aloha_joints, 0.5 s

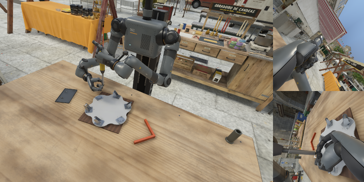R joints 2 15 -2 106 90 -78 45, 478 -65 138, -39 92 9, 81 38 -45, 0, tips 18 40 107, 24 53 109, 6 44 69, -13 41 61. L joints 24 13 -18 113 105 -61 37, 436 -109 370, -69 -71 14, -72 68 -13, 0, tips 69 -94 79, 24 -37 69, 6 -35 67, -12 -32 63. Torso joints 637. Camera 1036 405 690, -72 -30 -63, -46 88 11
[0.413, 0.221, -0.320, 1.973, 1.837, -1.058, 0.647, 0.00, 0.069, -0.094, 0.079, 0.024, -0.037, 0.069, 0.006, -0.035, 0.067, -0.012, -0.032, 0.063, 0.026, 0.265, -0.029, 1.849, 1.566, -1.353, 0.777, 0.00, 0.018, 0.040, 0.107, 0.024, 0.053, 0.109, 0.006, 0.044, 0.069, -0.013, 0.041, 0.061, 0.637]

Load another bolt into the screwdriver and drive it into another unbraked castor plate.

[0.416, 0.223, -0.320, 1.976, 1.834, -1.058, 0.648, 0.00, 0.067, -0.095, 0.079, 0.024, -0.038, 0.064, 0.006, -0.038, 0.062, -0.012, -0.036, 0.059, 0.026, 0.268, -0.024, 1.854, 1.572, -1.357, 0.784, 0.00, 0.020, 0.043, 0.106, 0.025, 0.049, 0.106, 0.006, 0.044, 0.068, -0.013, 0.041, 0.061, 0.638]
